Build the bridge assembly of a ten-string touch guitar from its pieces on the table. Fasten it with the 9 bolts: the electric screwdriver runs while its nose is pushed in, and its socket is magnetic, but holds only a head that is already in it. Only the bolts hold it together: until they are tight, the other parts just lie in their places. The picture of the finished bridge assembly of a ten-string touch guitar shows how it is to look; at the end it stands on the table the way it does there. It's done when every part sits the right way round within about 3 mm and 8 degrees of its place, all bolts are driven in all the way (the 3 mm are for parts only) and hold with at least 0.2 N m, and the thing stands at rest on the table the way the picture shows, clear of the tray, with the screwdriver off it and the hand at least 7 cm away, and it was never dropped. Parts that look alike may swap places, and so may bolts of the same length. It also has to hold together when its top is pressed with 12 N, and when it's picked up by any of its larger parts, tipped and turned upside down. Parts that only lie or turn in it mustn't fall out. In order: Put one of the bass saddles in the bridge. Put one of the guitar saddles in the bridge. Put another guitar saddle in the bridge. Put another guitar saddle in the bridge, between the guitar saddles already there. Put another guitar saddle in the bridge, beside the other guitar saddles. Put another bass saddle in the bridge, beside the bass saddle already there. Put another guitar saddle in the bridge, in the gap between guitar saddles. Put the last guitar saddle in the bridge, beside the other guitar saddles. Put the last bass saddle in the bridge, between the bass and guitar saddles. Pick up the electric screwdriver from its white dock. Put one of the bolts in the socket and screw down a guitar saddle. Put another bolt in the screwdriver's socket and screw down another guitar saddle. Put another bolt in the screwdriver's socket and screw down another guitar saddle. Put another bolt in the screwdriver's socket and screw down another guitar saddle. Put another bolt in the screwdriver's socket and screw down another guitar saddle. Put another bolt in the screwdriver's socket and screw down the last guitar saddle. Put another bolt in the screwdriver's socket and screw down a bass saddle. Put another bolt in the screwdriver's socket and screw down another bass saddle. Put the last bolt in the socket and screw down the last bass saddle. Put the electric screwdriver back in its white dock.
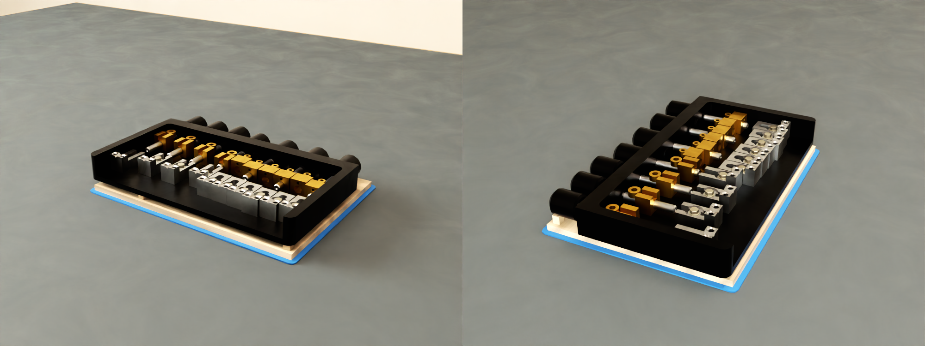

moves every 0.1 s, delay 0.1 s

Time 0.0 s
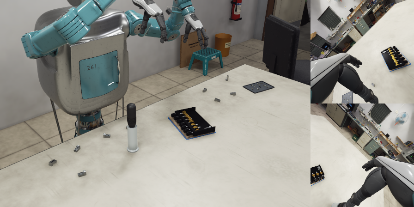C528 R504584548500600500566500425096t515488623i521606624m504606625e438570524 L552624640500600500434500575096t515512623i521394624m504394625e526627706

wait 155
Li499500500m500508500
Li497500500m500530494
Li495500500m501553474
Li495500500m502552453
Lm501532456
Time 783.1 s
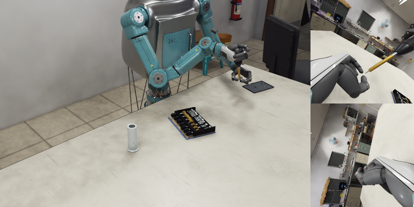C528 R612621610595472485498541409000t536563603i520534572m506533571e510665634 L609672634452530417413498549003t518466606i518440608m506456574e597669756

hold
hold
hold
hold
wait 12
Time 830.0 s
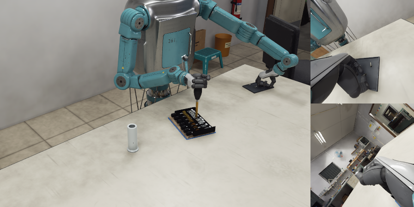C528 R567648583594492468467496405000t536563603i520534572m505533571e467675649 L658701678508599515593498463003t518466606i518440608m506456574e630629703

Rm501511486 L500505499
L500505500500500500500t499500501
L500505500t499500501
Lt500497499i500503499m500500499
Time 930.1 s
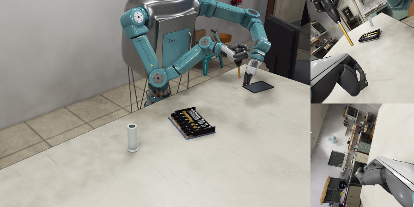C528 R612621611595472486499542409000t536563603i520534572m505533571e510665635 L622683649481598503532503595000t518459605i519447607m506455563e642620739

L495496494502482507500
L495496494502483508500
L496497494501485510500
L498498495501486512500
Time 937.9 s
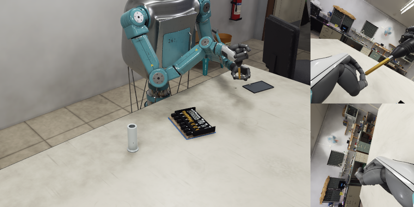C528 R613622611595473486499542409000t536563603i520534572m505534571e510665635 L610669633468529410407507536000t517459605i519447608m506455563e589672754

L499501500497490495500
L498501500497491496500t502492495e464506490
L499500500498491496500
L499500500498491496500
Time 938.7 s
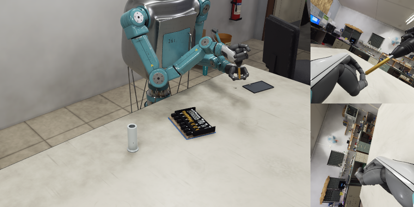C528 R613621611595473486499542409000t536563603i520534572m505534571e510665635 L610669633490526404403518515000t517459605i519447608m506455563e563676748

hold
hold
Le510500504
Le521500508
Le528499510
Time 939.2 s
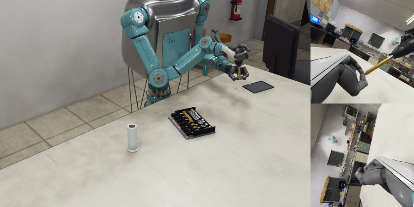C528 R613621611595473486499542409000t536563603i520534572m505534571e510665635 L610669633490526404403518515000t517459605i519447608m506455563e564676748

Le531497510
Le534496509
Le536494508
Le539492506
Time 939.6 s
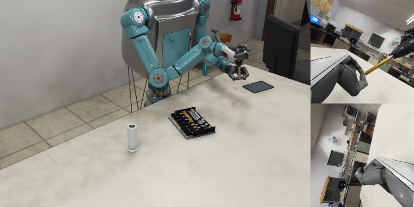C528 R613621611595473486499542409000t536563603i520534572m505534571e510665635 L610669633490526404403518515000t517459605i519447608m506455563e577675752

L500499500500501500500e540490504
L500500500501504501500
L501499500502505502500
L500499500500501501500e505498500
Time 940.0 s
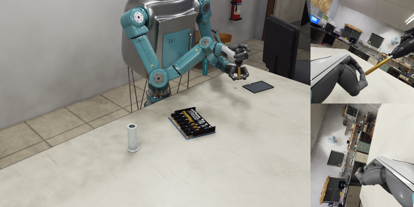C528 R613622611595473486499542409000t536563603i520534572m505534571e510665634 L610669633488526404403518517000t517459605i519447608m506455563e592671754

L499500500498495498500
L499500500498491496500
L499500500498490495500
L499500500497490495500
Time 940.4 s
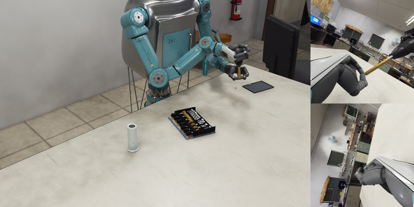C528 R613622611595473486499542409000t536563603i520534572m505534571e510665635 L610669633493525404403520512000t517459605i519447608m506455563e588672753

L499500500497490495500e475506491
L499500500497490495500e484504491
L499500500497490495500
hold
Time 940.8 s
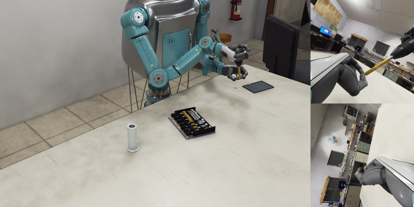C528 R613621611595473486499542409000t536563603i520534572m505534571e510665635 L611669633509521403404527497000t517459605i519447608m506455563e578675750

hold
L500500500
hold
hold
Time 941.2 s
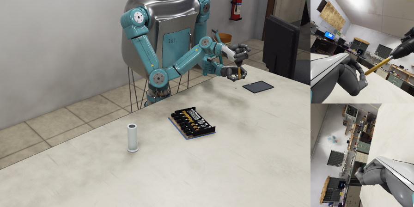C528 R613621611595473486499542409000t536563603i520534572m505534571e510665635 L611669633514520403405529492000t517459605i519447608m506455563e575675748

hold
hold
L500499500
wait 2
L500500500
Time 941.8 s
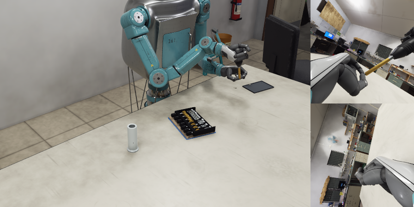C528 R613621611595473486499542409000t536563603i520534572m505534571e510665634 L611668633514520403405529492000t517459605i519447608m506455563e575675748

L500501501
L500502501
Lt502493495
hold
hold
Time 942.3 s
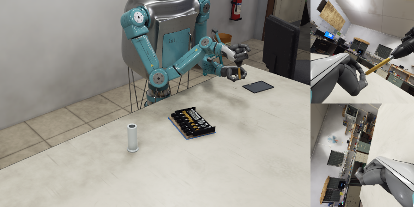C528 R613622611595473486499542409000t536563603i520534572m505534571e510665635 L611669633514520403405529492000t517459605i519447608m506455563e575675748

hold
Lt502493496
hold
L500501500
L500502501
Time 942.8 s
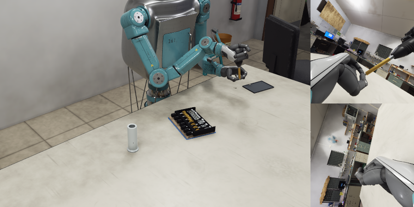C528 R613622611595473486499542409000t536563603i520534572m505534571e510665635 L611669633514520403405529492000t518459605i519447608m506455563e575675748

L501503502
L501504502
L501506503
L501506503
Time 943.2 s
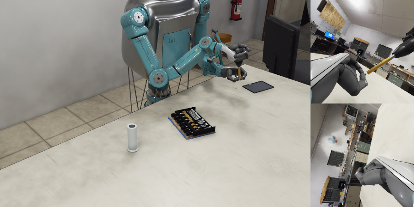C528 R613622611595473486499542409000t536563603i520534572m505534571e510665635 L611670633514520403405529492000t518459605i519447608m506455563e575675749

hold
hold
L500500500
hold
Ri501510484
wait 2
Ri502510484
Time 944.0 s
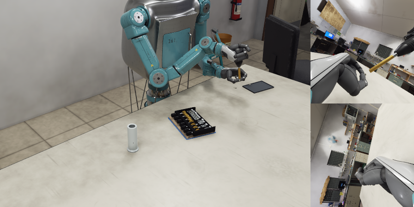C528 R613622611595473486499542409000t535563603i519534572m505534571e510665635 L611672634514520403405529492000t518459605i519447608m506455563e575675750

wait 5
L501502501i501507496
L503505503
Ri503510484 L507507508503502500500
L512507513508506501500
L517505517511510502500e537487527
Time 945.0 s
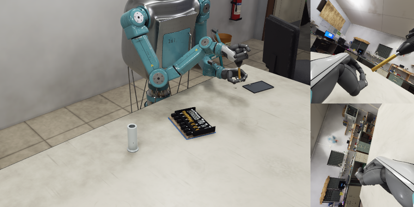C528 R613622611595473486499542409000t535563603i519534572m505534571e510665635 L613674636513521403405530493000t518459605i519447608m506455563e577675752

L519503519513512503500
L519500519514513502500t502494497
L519499518514513501500
L519500518514513500500t500495498e558458522
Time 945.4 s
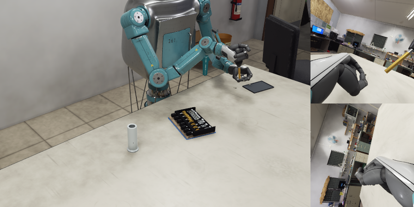C528 R613622611595473486499542409000t536563603i520534572m505534571e510665635 L620676644497539408404526514000t518458604i519447608m506455563e596667763

L519502519514513500500t500494497i501506496
L498500498498498500500
hold
hold
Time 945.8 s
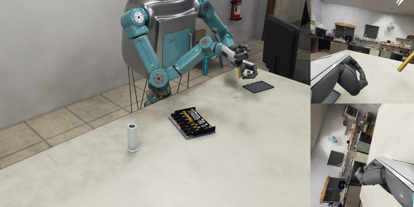C528 R613622611595473486499542409000t536563603i520534572m505534571e510665634 L625676648486549414407524528000t518458605i519448607m506455563e610656769

Ri502510484
hold
hold
hold
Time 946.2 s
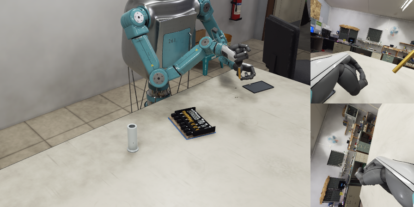C528 R613622611595473486499542409000t536563603i520534572m505534571e510665634 L623676647490546412406525524000t518458605i519448607m506455563e606660767

L504500505504503500500
L511501513510509501500
L517502518513512500500
L520503519514513499500
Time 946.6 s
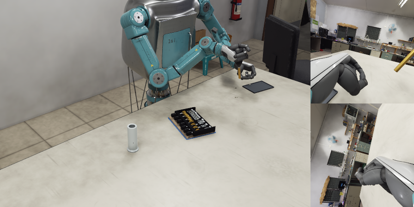C528 R613621611595473486499542409000t536563603i519534572m505534571e510665634 L625676649485552416408522531000t518458605i519448607m506455563e612654770

L519503519514513497500
L519503520514513496500
L519504519514513496500
L519505518513512495500
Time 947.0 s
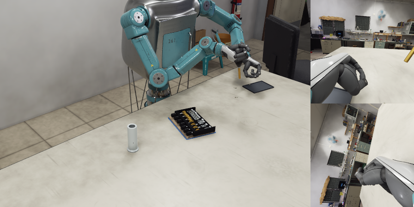C528 R613622611595473486499542409000t536563603i519534572m505534571e510665635 L632679658472568432416517552000t518458605i519448607m506455563e627634774

L518508518513512494500
L517509517513513494500
L516510517512513493500
L515511517512513492500
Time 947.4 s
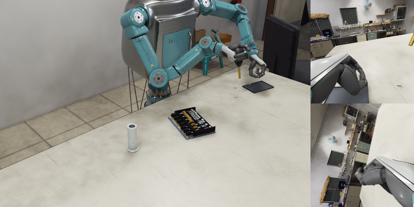C528 R613622611595473486499542409000t536563603i519534572m505534571e510665635 L640682667468582452429512569000t518458605i519448607m506455563e633619774

L513514516511513491500
L511516513511513491500
L510518511511513490500
L509519510510513490500
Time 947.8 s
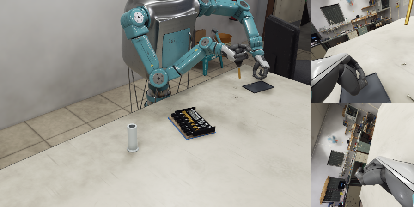C528 R613622611595473486499542409000t536563603i519534572m505534571e510665635 L646688674472592472444508582000t518458605i519448607m506455563e635615772

L508520509509512490500
L506519507507510491500
L503516504505507493500
L501513502
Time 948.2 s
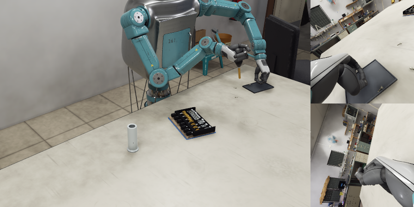C528 R613622611595473486499542409000t536563603i519534572m505534571e510665635 L650697678482598488460503592000t518458605i519448607m506455563e636617768

L500510501
L500507501
hold
Rm501511486 L500501500
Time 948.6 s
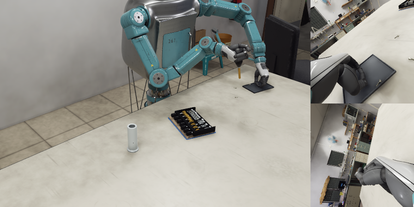C528 R613622611595473486499542409000t536563603i519534572m505534571e510665635 L651701679485598491462503593000t518458605i519448607m506455563e636618767

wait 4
Li501506497
Lt500499499i500502498m500500502
Lt500505501i500496500m500501507
Lt500508502i499492501
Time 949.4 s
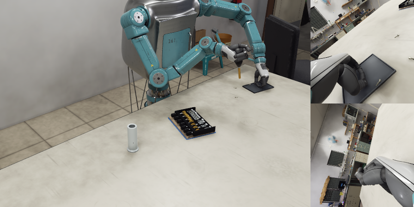C528 R613622611595473486499542409000t536563603i520534572m506534571e510665634 L651701679485598491462503593000t518458605i519448607m506455564e636619767

Lm500501508
hold
Rm500510486 Lt499503501m500501504
Lt499503501m500500502
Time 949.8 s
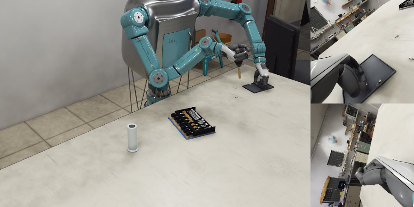C528 R613622611595473486499542409000t536563603i520534572m506534571e510665634 L651701679485598491462503593001t518464606i518441608m506456572e636618767

hold
Lt500503501
hold
hold
hold
hold
Lt499502501
hold
hold
hold
hold
Lt500501501
hold
hold
hold
hold
hold
Rm500511486
hold
Lt500501501
hold
hold
hold
hold
hold
hold
hold
hold
Lt500500501
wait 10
Lt500501500
hold
hold
Lt499501500
hold
L501497500
L501492500
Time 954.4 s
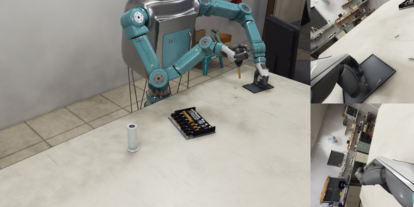C528 R613621611595473486499542409000t536563603i519534572m505534571e510665635 L651701679485598491462503593003t517466606i518440608m506456574e636618767

L512486493e504493495
L526484484t501499500
L530489481
L525498484499500500500
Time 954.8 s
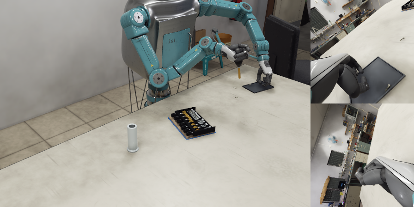C528 R613621611595473486499542409000t536563603i519534572m505534571e510666635 L656696676485598491462503593003t517467606i518440608m506456574e638617765

L516502491
hold
L501500499
hold
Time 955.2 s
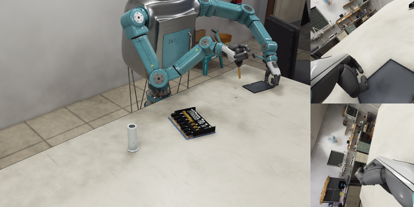C528 R613622611595473486499542409000t536563603i519534572m505534571e510666634 L663696671484598490462503593003t518466606i518440608m506456574e639618759

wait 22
Rm500510485
hold
hold
hold
hold
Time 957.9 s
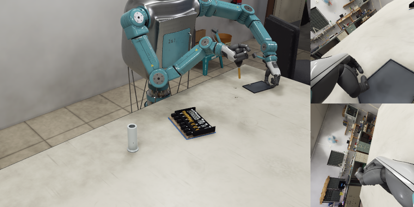C528 R613622611595473486499542409000t536563603i519534572m505533571e510666634 L663696671485598490462503593003t518466606i518440608m506456574e639618759

hold
hold
hold
Rm500511486
hold
hold
hold
hold
hold
Rm501511486
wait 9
Rm500511486
hold
hold
hold
hold
hold
Ri503510484
hold
hold
hold
hold
L497499504500498500500
Ri502510484 L489497512500493500500
L482497519501489500500
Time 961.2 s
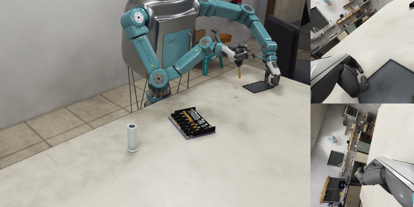C528 R613622611595473486499542409000t536563603i520534572m506533571e510666634 L663696672485598490461503592003t518466606i518440608m506456574e639618760

L478501522500488500500
L483503518500490500500
L491502509
hold
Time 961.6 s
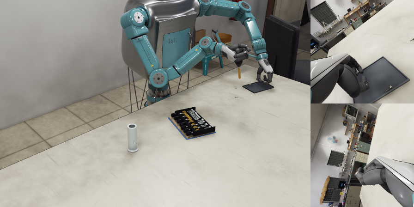C528 R613621611595473486499542409000t536563603i520534572m506533571e510666634 L655696680487598488447503585003t518466606i518440608m506456574e636616769

hold
hold
hold
hold
hold
hold
Rm500511486
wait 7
L493501503500497500500
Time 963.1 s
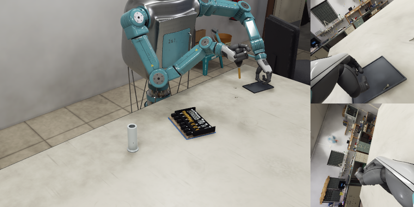C528 R613622611595473486499542409000t536563603i520534572m505533571e510666634 L655696680487598488447503584003t518466606i518440608m506456574e636616770

L484502507500494500500
L476502511500490500500
L472502513500487500500
L474504511500488500500
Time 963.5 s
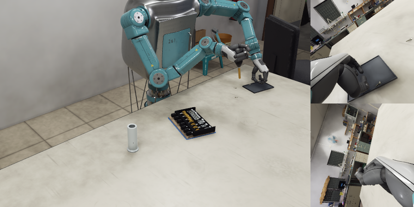C528 R613622611595473486499542409000t536563603i520534572m505533571e510666634 L649697683488598487440503580003t518466606i518440608m506456574e634616773

L481506508499492500500
L490507504500496500500
L497507502
L499506501
